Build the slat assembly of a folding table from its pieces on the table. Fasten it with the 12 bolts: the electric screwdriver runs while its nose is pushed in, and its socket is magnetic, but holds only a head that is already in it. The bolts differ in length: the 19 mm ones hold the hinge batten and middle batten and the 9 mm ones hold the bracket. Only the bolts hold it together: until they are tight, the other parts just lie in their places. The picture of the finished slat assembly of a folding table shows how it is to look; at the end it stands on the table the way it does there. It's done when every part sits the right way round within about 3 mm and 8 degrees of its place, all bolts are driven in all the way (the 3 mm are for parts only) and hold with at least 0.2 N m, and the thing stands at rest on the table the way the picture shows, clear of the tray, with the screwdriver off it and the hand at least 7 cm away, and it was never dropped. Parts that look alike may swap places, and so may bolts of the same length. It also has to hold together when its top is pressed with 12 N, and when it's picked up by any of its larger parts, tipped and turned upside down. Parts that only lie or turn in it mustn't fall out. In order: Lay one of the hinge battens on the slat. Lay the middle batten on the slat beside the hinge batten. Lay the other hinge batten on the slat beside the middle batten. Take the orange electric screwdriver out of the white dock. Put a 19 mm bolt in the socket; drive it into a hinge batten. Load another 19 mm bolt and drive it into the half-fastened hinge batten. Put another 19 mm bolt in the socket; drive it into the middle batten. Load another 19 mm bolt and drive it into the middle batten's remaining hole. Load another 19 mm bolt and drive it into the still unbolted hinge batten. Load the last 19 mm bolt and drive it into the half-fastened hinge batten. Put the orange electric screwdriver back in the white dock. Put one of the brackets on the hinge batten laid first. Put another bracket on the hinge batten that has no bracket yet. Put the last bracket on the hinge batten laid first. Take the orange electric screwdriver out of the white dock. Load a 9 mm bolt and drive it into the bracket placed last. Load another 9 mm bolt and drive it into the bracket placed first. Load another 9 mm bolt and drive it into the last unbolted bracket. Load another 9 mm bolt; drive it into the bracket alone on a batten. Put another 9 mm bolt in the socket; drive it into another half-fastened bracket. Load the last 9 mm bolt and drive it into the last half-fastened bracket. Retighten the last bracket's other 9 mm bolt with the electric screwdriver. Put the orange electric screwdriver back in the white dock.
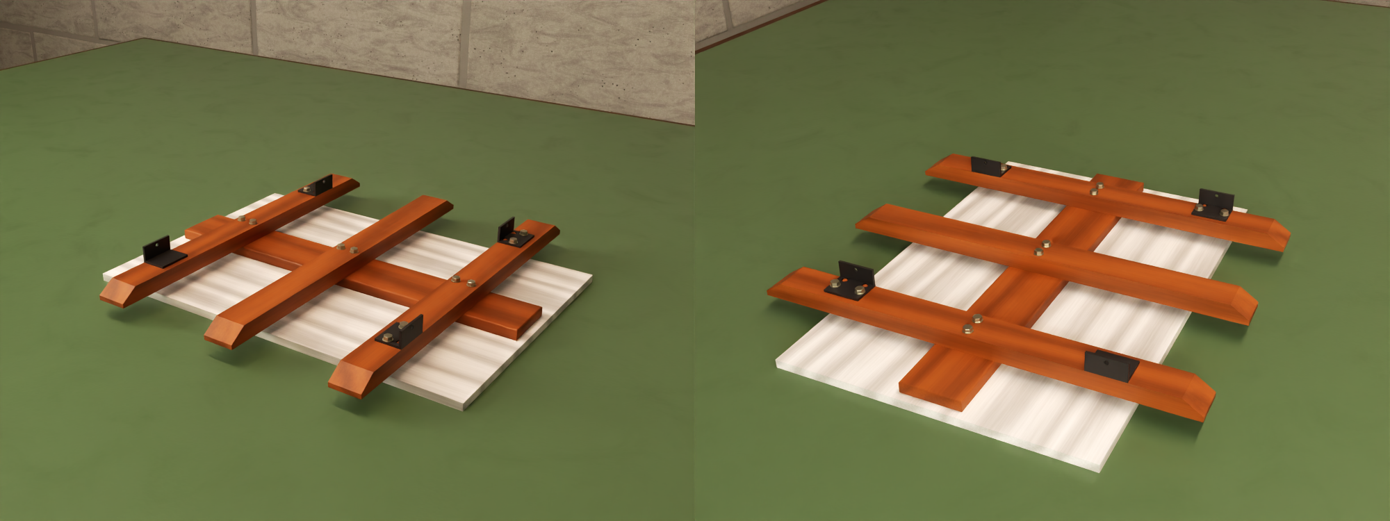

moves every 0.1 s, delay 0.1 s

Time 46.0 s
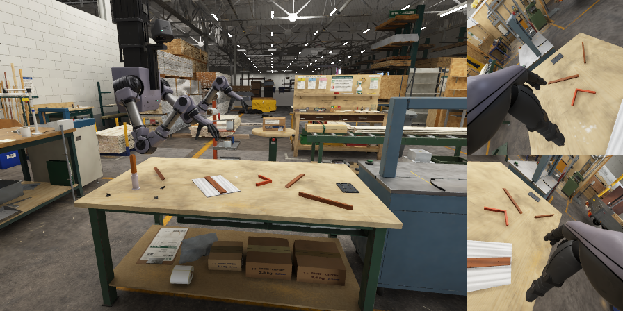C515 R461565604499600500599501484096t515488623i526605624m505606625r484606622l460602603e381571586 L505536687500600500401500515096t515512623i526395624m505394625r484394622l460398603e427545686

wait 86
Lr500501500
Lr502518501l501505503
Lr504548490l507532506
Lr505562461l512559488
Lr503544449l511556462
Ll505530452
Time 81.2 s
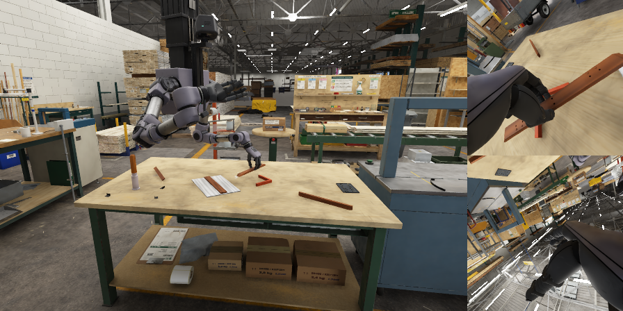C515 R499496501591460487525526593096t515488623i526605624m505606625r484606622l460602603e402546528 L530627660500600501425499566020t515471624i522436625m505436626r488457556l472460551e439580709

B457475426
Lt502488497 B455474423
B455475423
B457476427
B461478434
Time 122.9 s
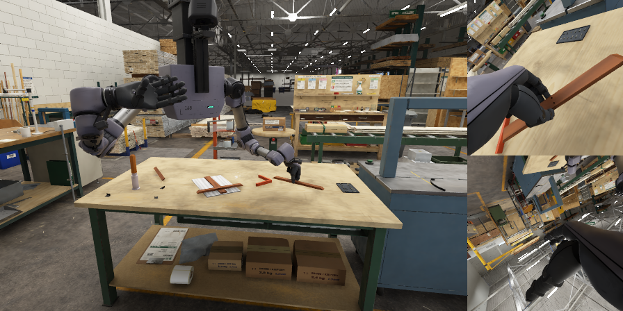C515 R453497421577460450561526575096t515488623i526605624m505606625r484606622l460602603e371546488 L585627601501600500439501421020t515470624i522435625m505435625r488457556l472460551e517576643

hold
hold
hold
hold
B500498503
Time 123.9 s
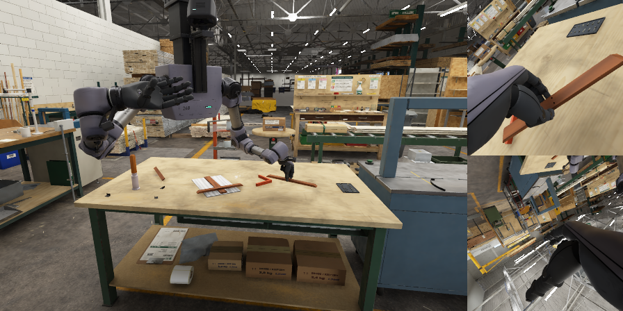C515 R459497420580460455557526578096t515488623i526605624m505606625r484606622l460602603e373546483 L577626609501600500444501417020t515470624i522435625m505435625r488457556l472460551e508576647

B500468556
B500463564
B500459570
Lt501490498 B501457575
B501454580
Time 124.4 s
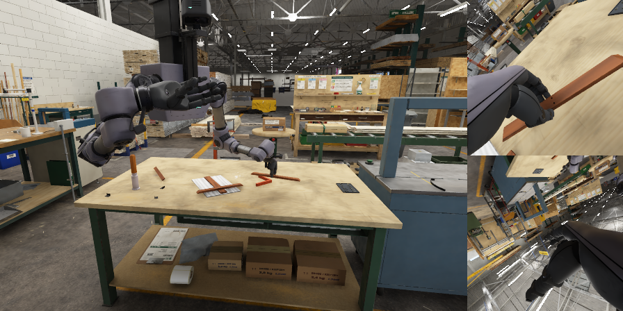C515 R481497416588460474538526589096t515488623i526605624m505606625r484606622l460602603e383546460 L555626626501600500464500407020t515470624i522435625m505435625r488457556l472460551e481576648

B501452584
B501451587
B501450588
B501451586
B501451584
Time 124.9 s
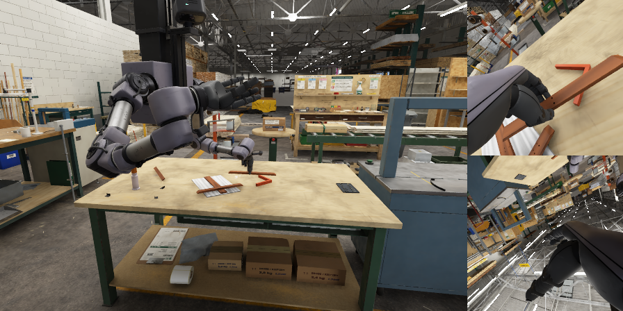C515 R512497419592460501510526596096t515488623i526605624m505606625r484606622l460602603e405546432 L520626641501600500493500400020t515470624i522435625m505435625r488457556l472460551e444576641

B501453582
B501456578
B501459573
B500462566
Lt502490497 B500467557
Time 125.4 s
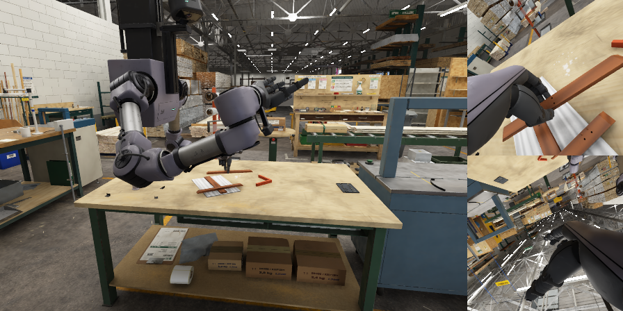C515 R539497430588460526483526595096t515488623i526605624m505606625r484606622l460602603e433546413 L486626646500600500521500402020t515470624i522435625m505435625r488457556l472460551e411576624

B500472549
B500477541
L501499501 B499482532
B499488522
Lt500490497 B500493511
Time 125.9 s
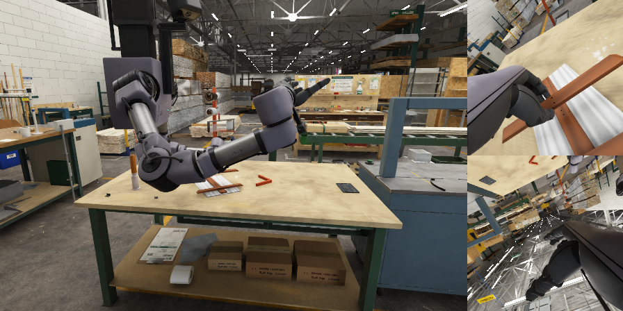C515 R552496438583460539469526591096t515488623i526605624m505606625r484606622l460602603e451546405 L467626644500600501535501406020t516470624i522435625m505436625r488457556l472460551e395576610

hold
hold
hold
hold
hold
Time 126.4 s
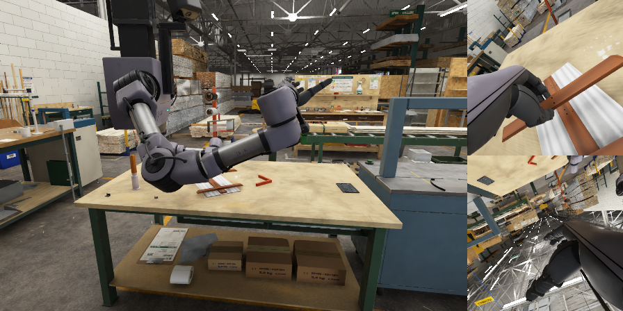C515 R553497439582460540468526591096t515488623i526605624m505606625r484606622l460602603e454546404 L465626644500600501536501407020t515470624i522435625m505435625r488457556l472460551e393576608

hold
Li500506498
hold
hold
Lt502490498
Li500505499
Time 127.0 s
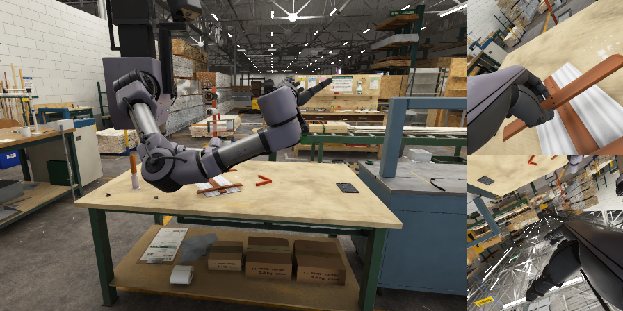C515 R553497439582460540468526591096t515488623i526605624m505606625r484606622l460602603e454546404 L465626644500600501536501407020t515470624i522436625m505436625r488457556l472460551e393576608

hold
hold
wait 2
Lt500490497
hold
L500503500
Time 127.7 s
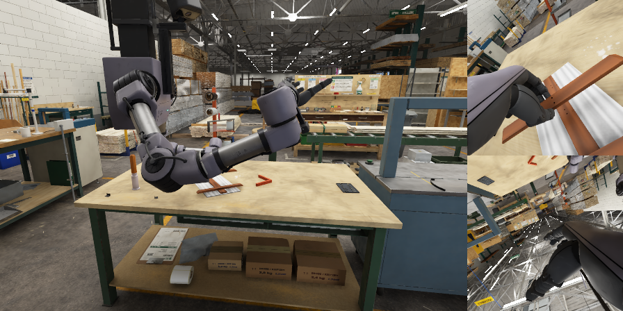C515 R553497439582460540468526591096t515488623i526605624m505606625r484606622l460602603e454546404 L465626644500600501536501407020t515470624i522435625m505436625r488457556l472460551e393576608

L498513499500499499500
L497525499500498499500
L496534498500497499500
L497535499500497499500t501490497
L498527499
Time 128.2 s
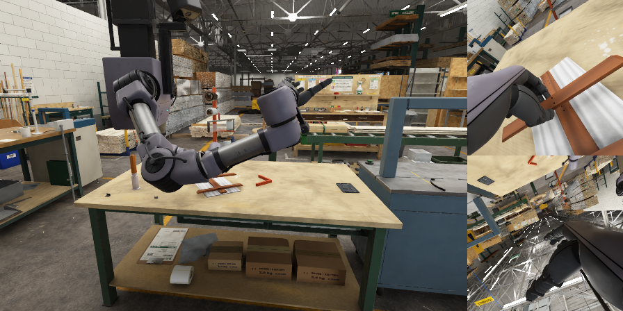C515 R553497439582460540468526591096t515488623i526605624m505606625r484606622l460602603e454546404 L464635644501600501539500408020t515470624i522435625m505436625r488457556l472460551e394578604

L499516500
L500506500
hold
hold
hold
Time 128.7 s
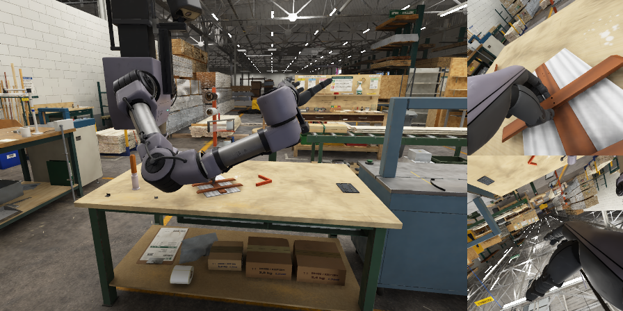C515 R553497439582460540468526591096t515488623i526605624m505606625r484606622l460602603e454546404 L464643643502600501540500408020t515470624i522435625m505436625r488457556l472460551e395579601

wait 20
L500501501501500499500
L499503501502501498500t502490498
L499504501
L499503500501501499500
L500502500t501490497
